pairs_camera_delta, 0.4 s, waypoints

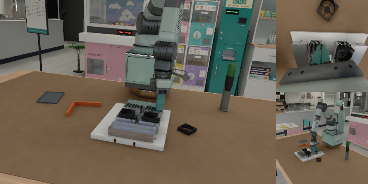R 87 59 898, -6 94 34, 0 34 -94, 6. Camera 428, 7 -94 -33

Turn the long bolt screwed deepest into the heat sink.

position x=+0 y=+0 z=+0 grip=+15
